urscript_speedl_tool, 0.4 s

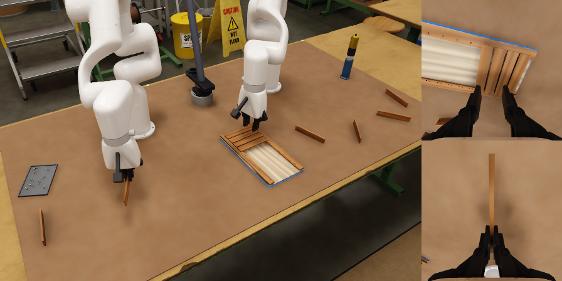R -264 788 800, 4 100 6, -100 4 -6, 5. L 145 795 1073, -1 100 -1, -70 0 71, 36. Camera 900, 0 64 77, 100 1 0

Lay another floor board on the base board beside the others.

speedl(in_tool([-0.015, -0.218, -0.018, 0.44, -0.61, -0.56]), a=5) # right
rq_move(255) # right
speedl(in_tool([0.017, -0.044, -0.093, 0.00, 0.01, -1.86]), a=5) # left
rq_move(151) # left
